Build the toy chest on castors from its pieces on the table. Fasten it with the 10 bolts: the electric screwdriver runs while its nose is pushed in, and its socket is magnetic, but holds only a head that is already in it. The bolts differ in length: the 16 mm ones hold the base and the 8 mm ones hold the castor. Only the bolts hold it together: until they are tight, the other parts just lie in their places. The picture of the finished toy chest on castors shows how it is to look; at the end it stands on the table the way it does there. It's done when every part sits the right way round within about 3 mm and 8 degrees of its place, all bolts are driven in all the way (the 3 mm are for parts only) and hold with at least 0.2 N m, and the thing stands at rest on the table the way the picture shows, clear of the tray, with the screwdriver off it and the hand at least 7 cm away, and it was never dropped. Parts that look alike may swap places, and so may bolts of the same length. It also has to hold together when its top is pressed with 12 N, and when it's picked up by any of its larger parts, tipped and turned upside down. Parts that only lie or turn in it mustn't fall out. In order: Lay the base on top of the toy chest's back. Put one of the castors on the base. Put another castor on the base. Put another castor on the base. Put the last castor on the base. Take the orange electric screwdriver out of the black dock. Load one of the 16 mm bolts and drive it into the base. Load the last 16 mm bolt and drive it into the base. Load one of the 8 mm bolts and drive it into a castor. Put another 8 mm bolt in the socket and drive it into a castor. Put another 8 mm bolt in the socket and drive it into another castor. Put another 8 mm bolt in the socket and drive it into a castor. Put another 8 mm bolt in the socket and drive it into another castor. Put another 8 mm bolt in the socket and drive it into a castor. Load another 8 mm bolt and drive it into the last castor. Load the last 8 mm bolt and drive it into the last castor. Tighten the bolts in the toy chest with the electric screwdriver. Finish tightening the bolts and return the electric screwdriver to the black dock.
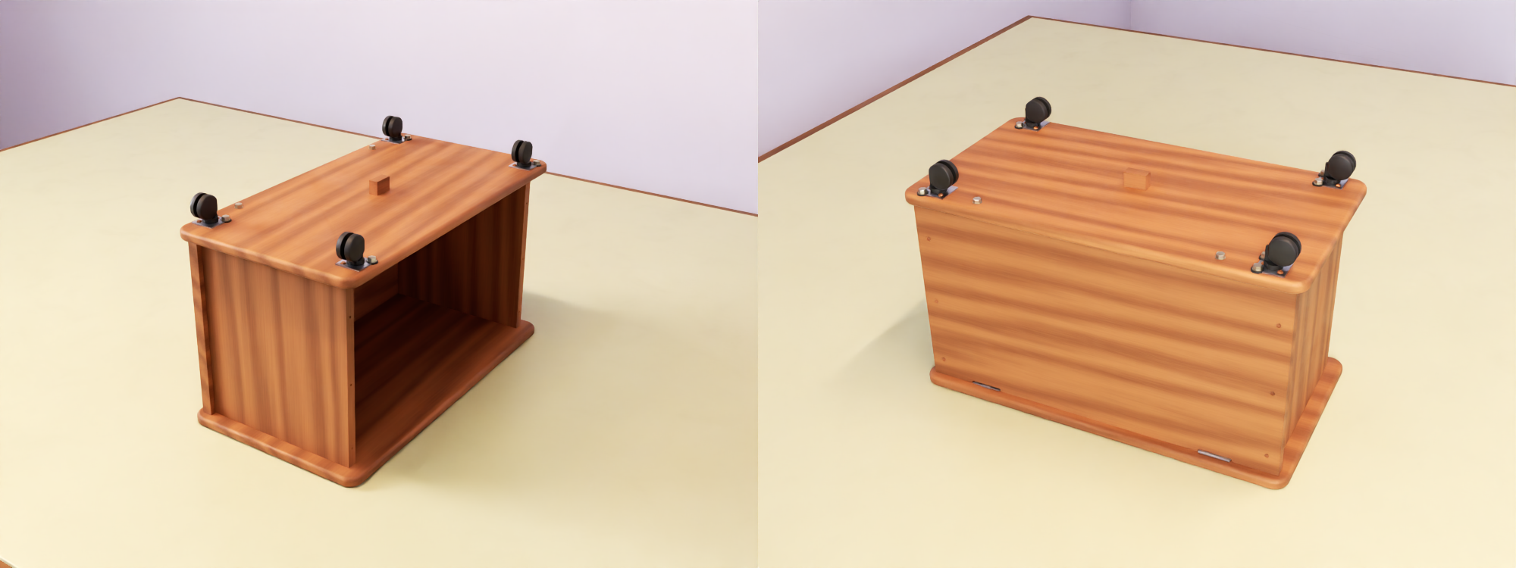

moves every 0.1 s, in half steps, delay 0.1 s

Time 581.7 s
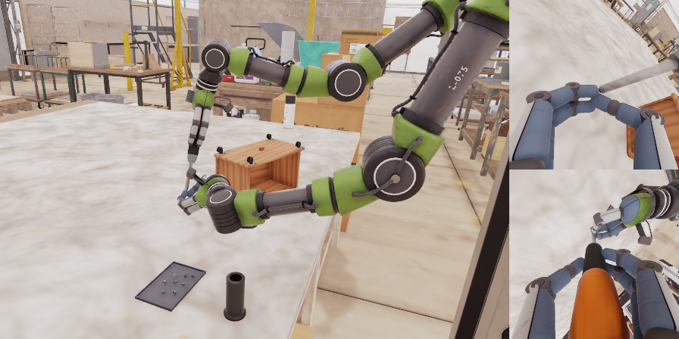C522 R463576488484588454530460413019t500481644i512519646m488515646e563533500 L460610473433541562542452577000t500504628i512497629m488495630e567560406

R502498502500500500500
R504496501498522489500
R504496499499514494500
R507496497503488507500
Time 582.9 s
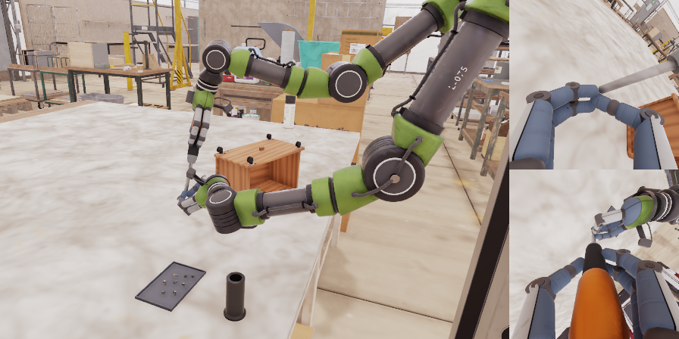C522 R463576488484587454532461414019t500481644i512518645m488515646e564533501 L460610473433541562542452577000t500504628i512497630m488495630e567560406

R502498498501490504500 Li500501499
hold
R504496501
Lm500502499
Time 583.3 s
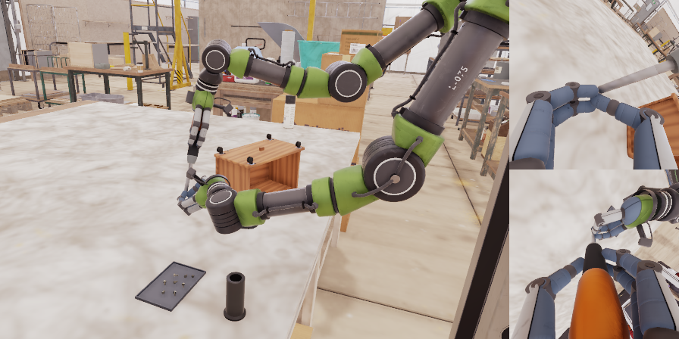C522 R463577488484588454534461414019t500481644i512518645m488515646e564533500 L460610473433541562542452577000t500504628i512496630m488496630e567560406

hold
hold
Li500501500
hold
Lm500501500
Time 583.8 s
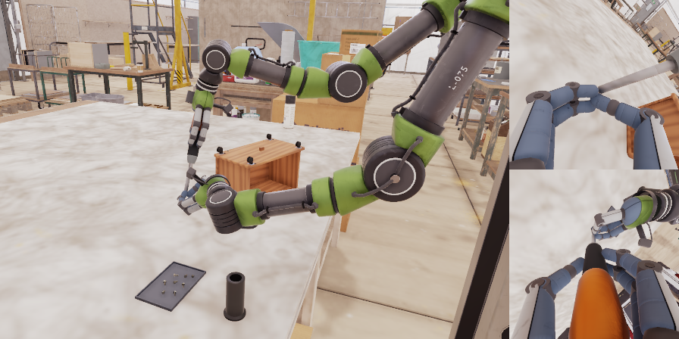C522 R463576488484588454534461414019t500481644i512518645m488515646e564534500 L460610473433541562542452577000t500504628i512496630m488496630e567560406

L502498500
L504500499t500500501
L502502498
L503506496
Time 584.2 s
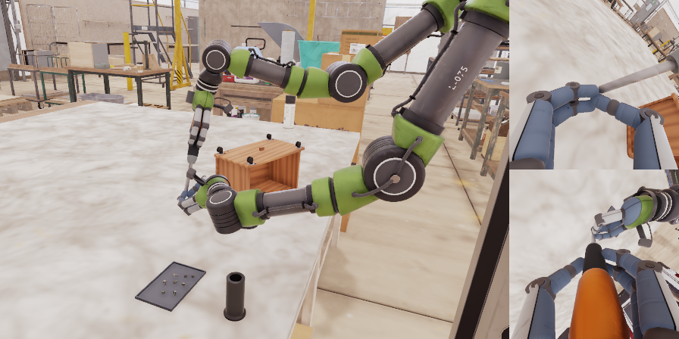C522 R463577488484588454534461414019t500481644i512518645m488515646e564534500 L460610473433541562542452577000t500504628i512497630m488496631e567560406

L501510494
L501512494
L502514492
L502514492
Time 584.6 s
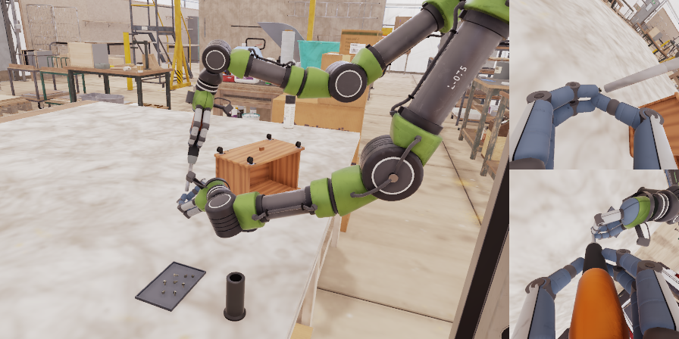C522 R463577488485588454534461414019t500481644i512518645m488515646e564533500 L460612472433541562542452577000t500504629i512497630m488495631e566560406

L501512494
L501510496
hold
L502502498
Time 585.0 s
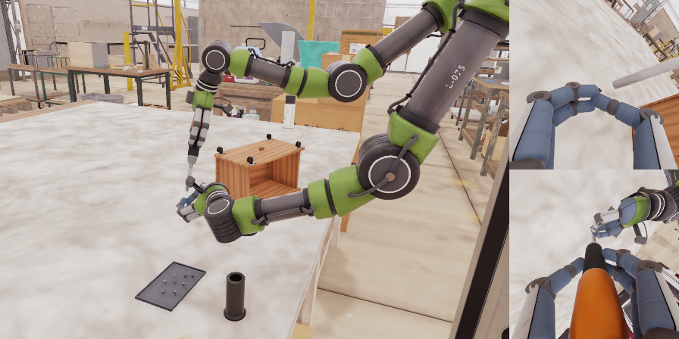C522 R463577488485588454534461414019t500481644i512518645m488515646e564533500 L459614471433541562542451577000t500504629i512497630m488495631e564559406

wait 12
R504494503
R503484505
R502474509
R500466510
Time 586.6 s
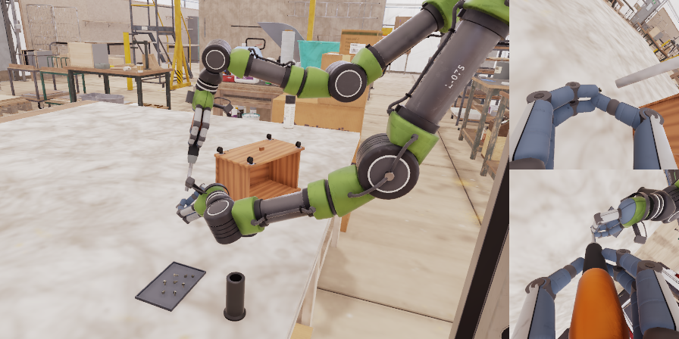C522 R463576488485588454534461414019t500481644i512518645m488515646e564533500 L459615471433541562542452577000t500504629i512497630m488495631e564559406

R498468510
hold
hold
hold
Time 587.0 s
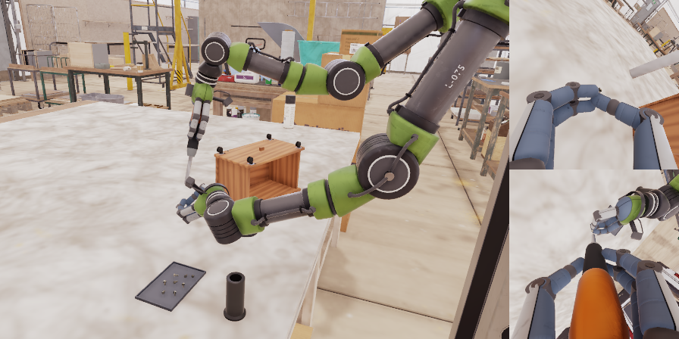C522 R463572490485588454534461414019t500481644i512518645m488515646e563532501 L459614471433541562542452577000t500504629i512497630m488495631e564559406

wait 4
L504496501
L505488505m500502499
L506478509t500499499
L506472513
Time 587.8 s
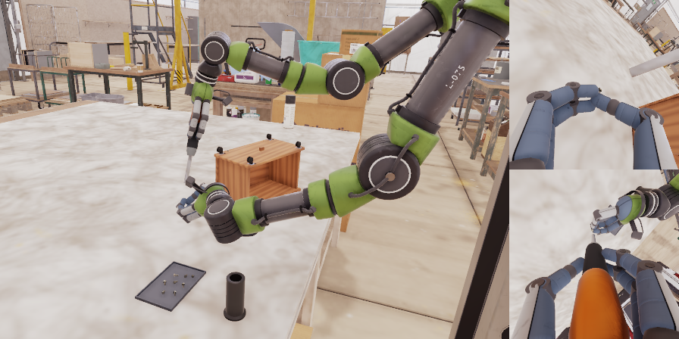C522 R463571490485588454534461414019t500481644i512518645m488515646e562532501 L459614471433541562542452577000t500504629i512497630m488496631e564559406

L506472513
L506480509
L505488505
hold
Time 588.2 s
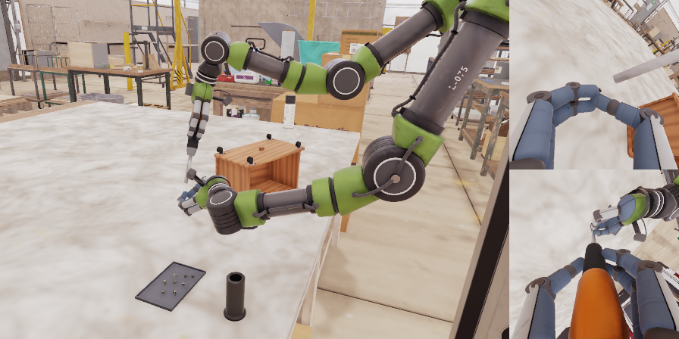C522 R463571490485588454534461414019t500481644i512518645m488515646e562532501 L460610473433541562542452577000t500504628i512497630m488496631e567560406

hold
hold
hold
hold
hold
Ri500485494
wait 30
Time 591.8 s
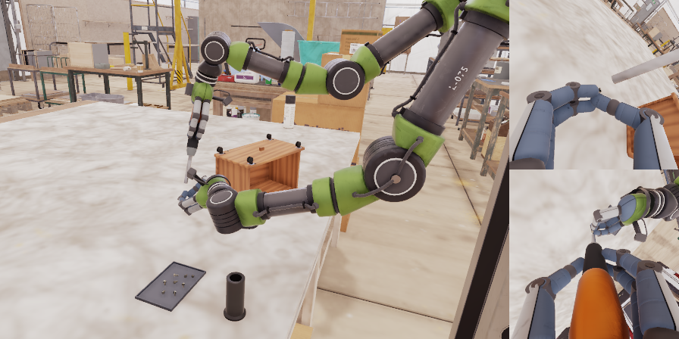C522 R463571490485588454534461414019t500481644i512519645m488515646e562532501 L460610473433541562542452577000t500504628i512497630m488496631e567560406

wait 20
Rt500519492
hold
hold
hold
hold
hold
hold
hold
hold
hold
hold
hold
hold
hold
R500502502498500498500
R497510506495500495500
R494516509491498492500
R496520509492498490500
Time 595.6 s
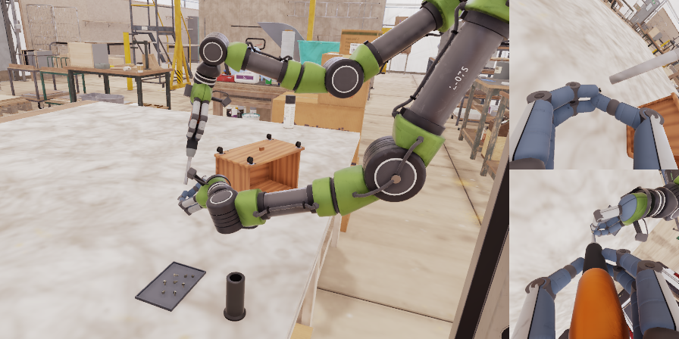C522 R462573490486587453533459415019t500481644i512519645m488515646e562531501 L460610473433541562542452577000t500504628i512497630m488496631e567560406

R499516506493498493500
R502512500 L504496501
R502506498
R502502498
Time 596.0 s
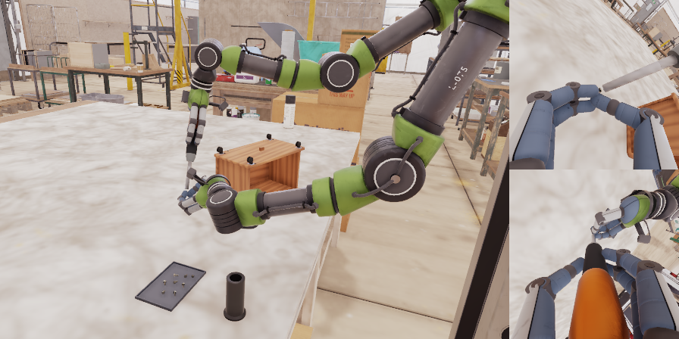C522 R461576491491586449532455417019t500481644i512519645m488515646e559528503 L460610473433541562542452577000t500504628i512497630m488496631e567560406

R502500498
R502502498
R500500500501492504500
R500500502502484509500 Lt500498499i500502499m500503499
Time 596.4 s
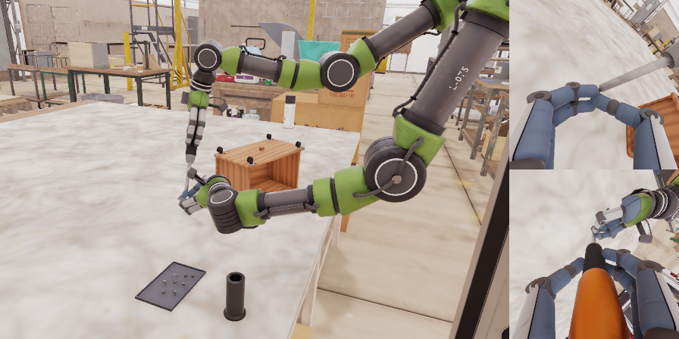C522 R461577490491586450532455417019t500481644i512519645m488515646e559527503 L460610473433541562542452577000t500504628i512496630m488496631e567561406

R502498500500498502500 L502496500
R504496499498522489500
R507496497500516492500
R505496497501490506500
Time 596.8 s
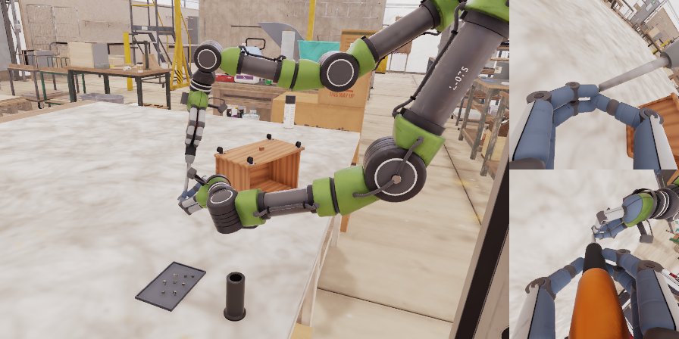C522 R461577490490586450530454416019t500481644i512518645m488515646e559527503 L460610473433541562542452577000t500504628i512496630m488496631e567561406

R506498499501490506500
R507500503499512494500
R505500505499510494500
R501498504501486506500
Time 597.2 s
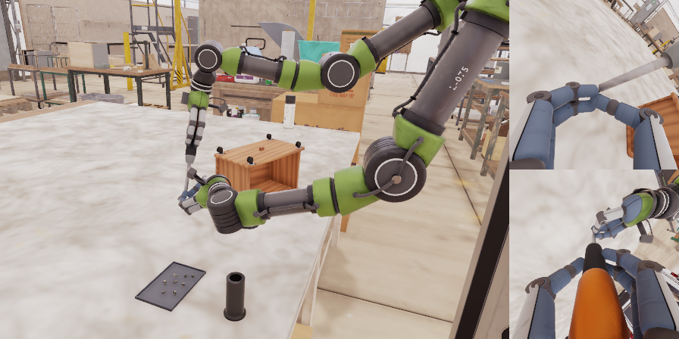C522 R461577490490586450530455416019t500481644i512519645m488515646e559528503 L460610473433541562542452577000t500504628i512496630m488496631e567561406

R500498500500484508500
R502498498498504498500
R503498496499512494500
R503498496500502500500
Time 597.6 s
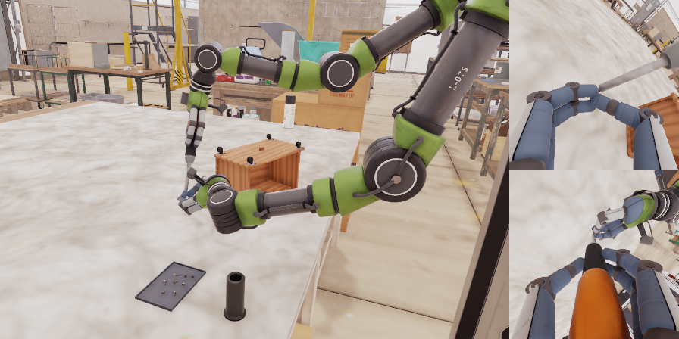C522 R461577491490586449533455417019t500481644i512518645m488515646e559527503 L460610473433541562542452577000t500504628i512496630m488496631e567561406

R505500497501492504500
hold
R504498499m500486495
hold
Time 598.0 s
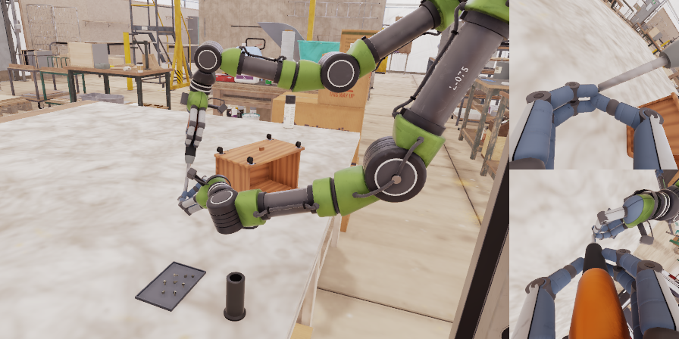C522 R461578490490586450535456417019t500481644i512518645m488515646e559528503 L460610473433541562542451577000t500504628i512496631m488496631e567561406

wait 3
Rm500486494
Lt500499500i500502499
Lm500502499
L502498500
L502502498
L503506496t500500499
L503510496t500499500
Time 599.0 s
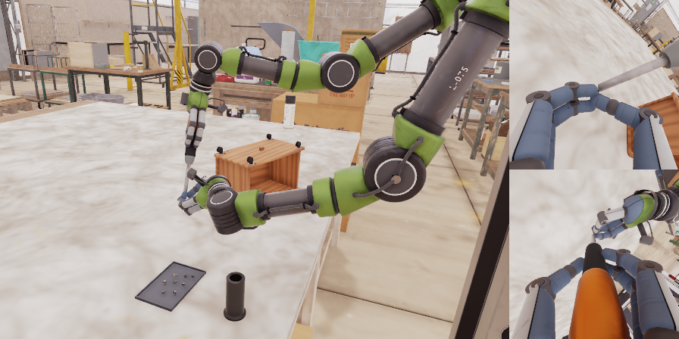C522 R461578490490586450535456417019t500481644i512518645m488515646e559528503 L460610473433541562542452577000t500504629i512496631m488496631e567560406

L501514494
L502514492t500500501i500500499m500500499
L502514490i500499500
L502512492
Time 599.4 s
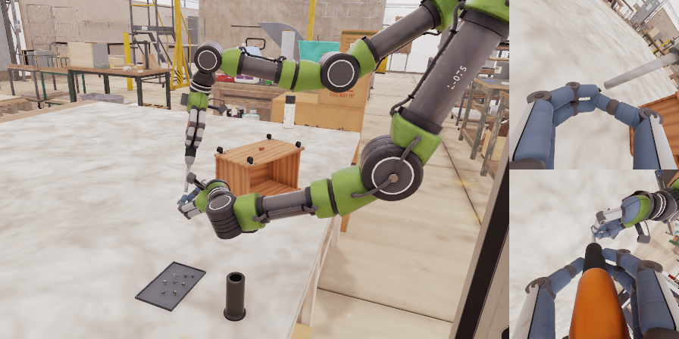C522 R461578490491586450535456418019t500481644i512519645m488515646e559527503 L460612472433541562542451577000t500504629i512496630m488495631e566560406

L502510492
L501506496i500501500
hold
L502500500
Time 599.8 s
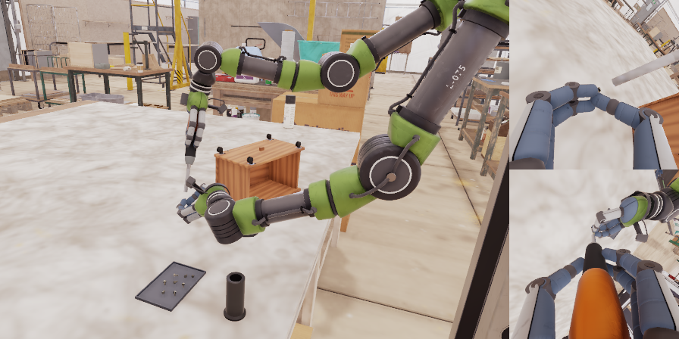C522 R461578490491586450535456418019t500481644i512519645m488515646e559527503 L460614471433541562542451577000t500504629i512496631m488495631e564560406

Lm500501500
hold
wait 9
R503490505
R500480510
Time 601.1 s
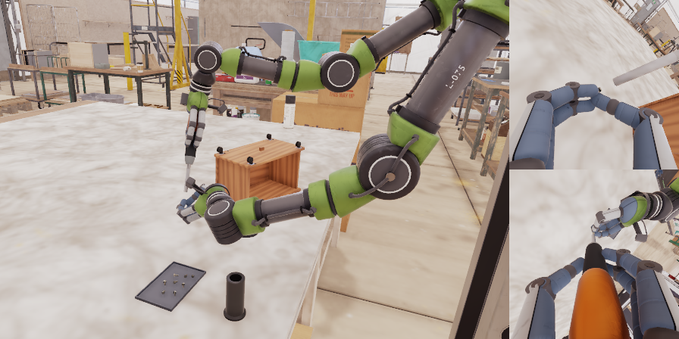C522 R461578490491586450535456418019t500481644i512519645m488515646e559527503 L460615471433541562542452577000t500504629i512496631m488495631e564559406

R497472514
R497468514
R500474510
hold
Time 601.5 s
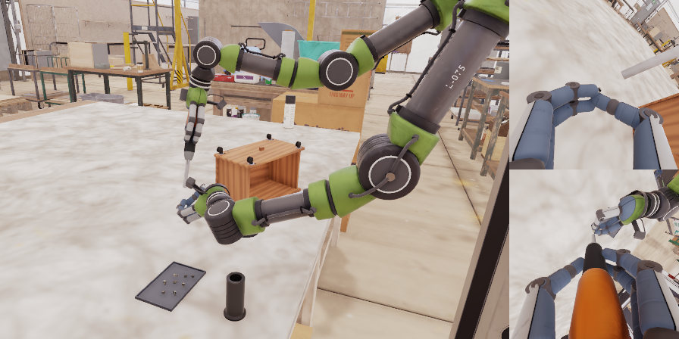C522 R460574492491586450535456418019t500481644i512519645m488515646e558526503 L460615471433541562542452577000t500504629i512496631m488495631e564559406

hold
hold
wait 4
L504494501
L505486505t500500499m500502499
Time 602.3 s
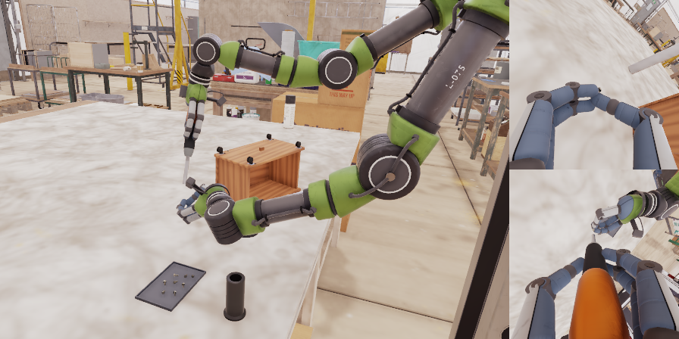C522 R460573492491586450535456418019t500481644i512519645m488515646e558526504 L460615471433541562542452577000t500504629i512496631m488495631e564559406

L506476509
L508470514
L508470514t500499499i500501499
L506480511
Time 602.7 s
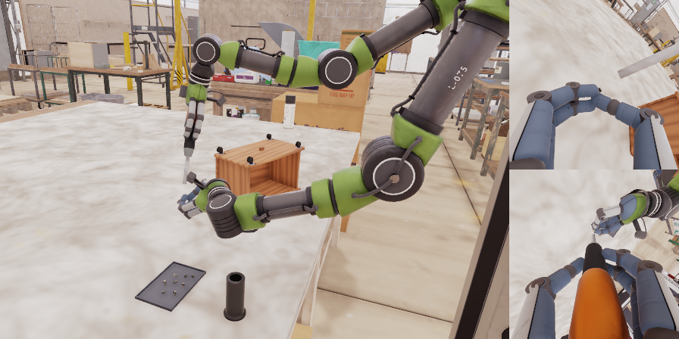C522 R460573492491586450535456418019t500481644i512519645m488515646e558526504 L460611472433541562542452577000t500505629i512496631m488496631e566560406

Lm500502499
hold
hold
hold
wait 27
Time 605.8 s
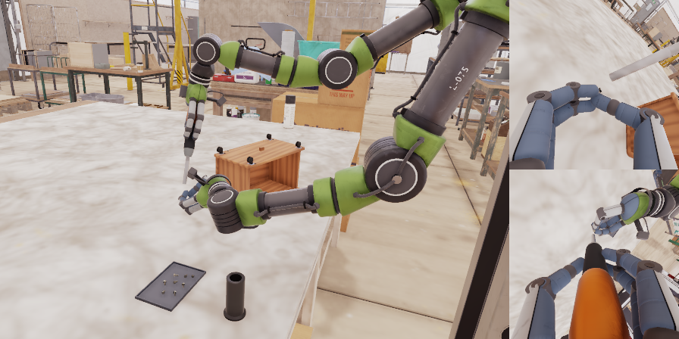C522 R460573492491586450535456418019t500481644i512519645m488515646e558526504 L460610473433541562542452577000t500504628i512497630m488496631e567561406

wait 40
R506498501500502500500
R511502498500504500500
R513508496500506498500
R515510495500508498500
R513510496
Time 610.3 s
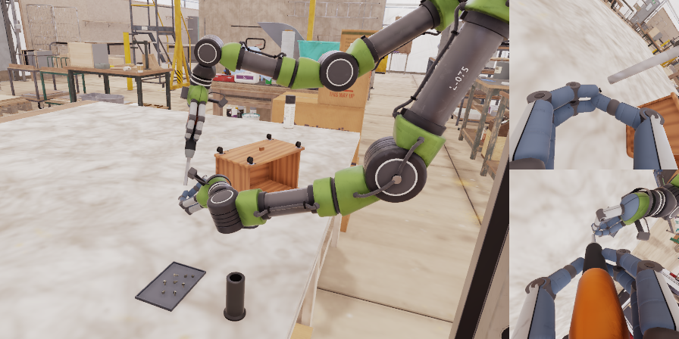C522 R461574492490586450533456417019t500481644i512519645m488515646e559527503 L460610473433541562542452577000t500504628i512497630m488496631e567561406

R509508496
R505504495
R503504496
R503502496
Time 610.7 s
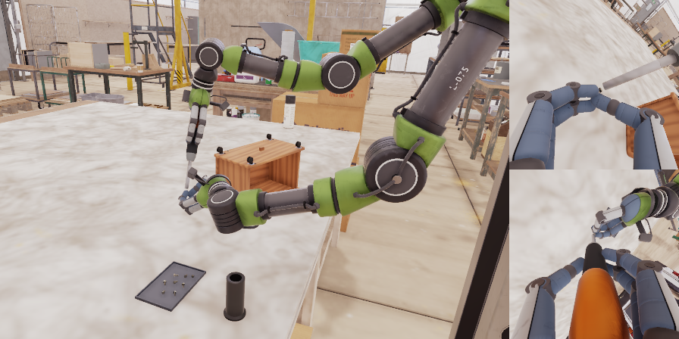C522 R462576491489586450531455416019t500481644i512519645m488515646e560528503 L460610473433541562542452577000t500504628i512497630m488496631e567561406

L502496498
R502498498499494504500 L502498500
R502498500500484508500 L502496500
R502498500500494502500 L504496501
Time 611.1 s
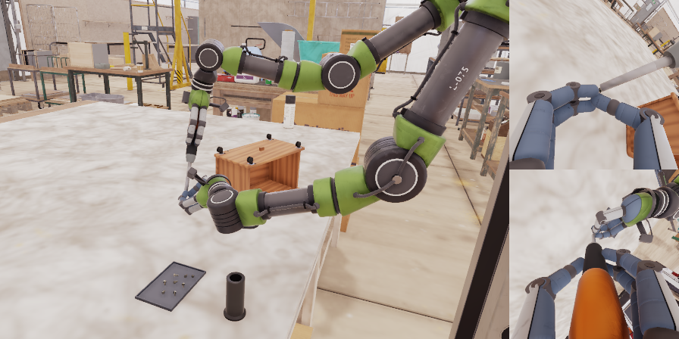C522 R461577490489586450533456417019t500481644i512519645m488515646e560528503 L460610473433541562542452577000t500504628i512497630m488496631e567561406

R504498501500518490500
R506496499500520490500 Lt500499500
R507496497501494504500 L502498500
R508498500500488508500 Lt500497499i500503499m500504498
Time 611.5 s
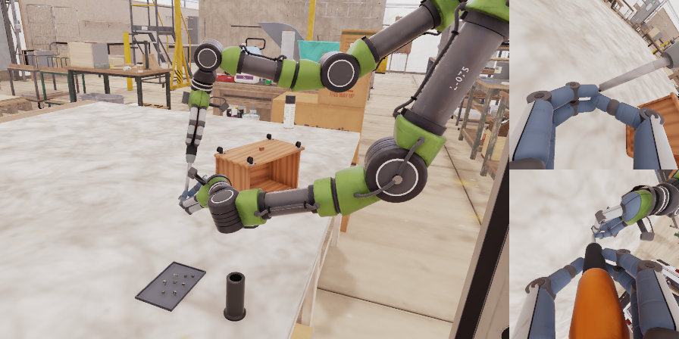C522 R461577490489586451527455415019t500481644i512518645m488515646e559527502 L460609473433541562542452577000t500504628i512496630m488496631e568561406

R507498503499508496500
R505498505499512494500
R500498502501490504500
R500500500500484508500
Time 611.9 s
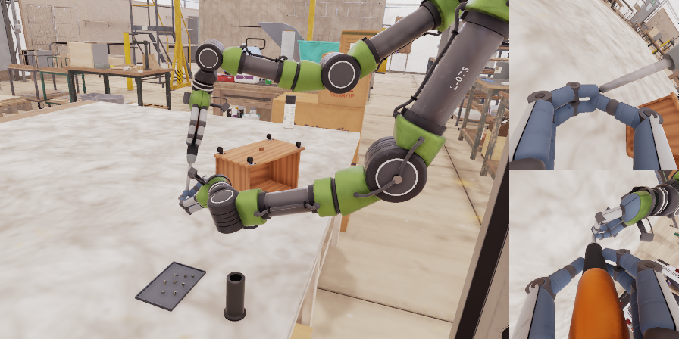C522 R462577491489586450528455415019t500481644i512519645m488515646e559528503 L460609473433541562542452577000t500504629i512497631m488497631e567561406

R500498498500502500500
R505498497
R505498497500502498500
R505500497501492504500
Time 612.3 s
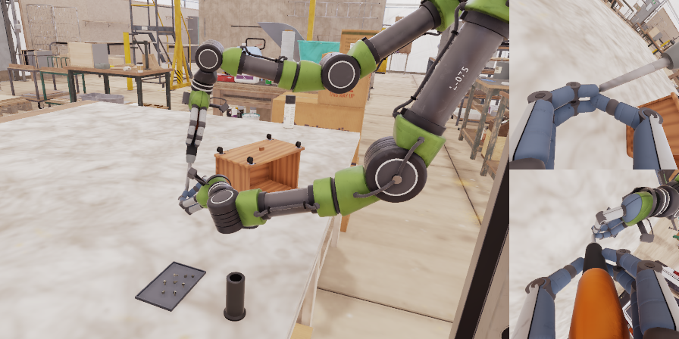C522 R461577490489586450530455416019t500481644i512518645m488515646e559528503 L460610473433541562542452577000t500503629i512497631m488497631e567561406

hold
hold
hold
hold
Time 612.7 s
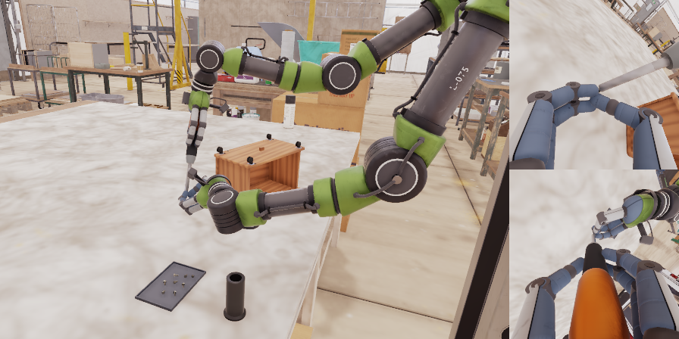C522 R461577490489586451534456417019t500481644i512518645m488515646e560529502 L460610473433541562542451577000t500503629i512497631m488497631e567561406

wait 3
Li500502499m500502499
Lt500499500
L502496500
L502500498
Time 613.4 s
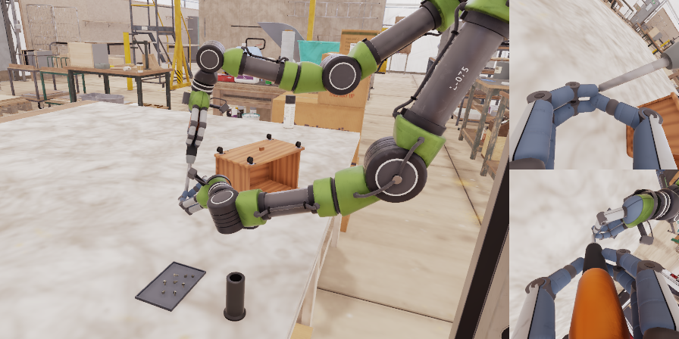C522 R461577490489586451534456417019t500481644i512518645m488515646e560529502 L460610473433541562542451577000t500503629i512496631m488496631e567561406

L503504496
L503508494
L503510493
L502514490t500502501i500499500m500500499
